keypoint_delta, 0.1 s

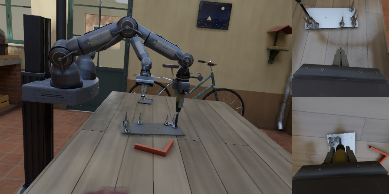R 196 275 1063, 0 100 0, 15 0 -99, 35. L 11 293 1278, -2 79 -61, -100 -1 2, 2. Base. Camera 415, 2 23 97, 100 -9 0

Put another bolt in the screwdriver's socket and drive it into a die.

R500505500504500464494500532 L500500500505500500496500500
